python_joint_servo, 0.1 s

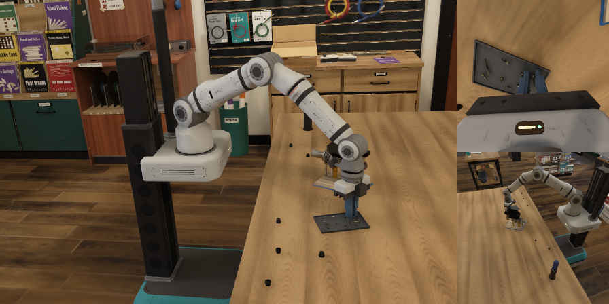R joints 29 57 73 0 49 16, 637 -326 15, 1 0 -100, 71 70 0, 11. Torso joints 455. Base. Camera 529 -1617 758, -19 91 -38, 98 18 -7
arm.servo_j([0.515, 0.999, 1.280, 0.002, 0.861, 0.273])
arm.gripper.move(0.011)
torso.move(0.455)
base.move(0.000, 0.000, 0.000)

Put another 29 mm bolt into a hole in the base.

arm.servo_j([0.513, 1.004, 1.279, 0.002, 0.858, 0.274])
arm.gripper.move(0.000)
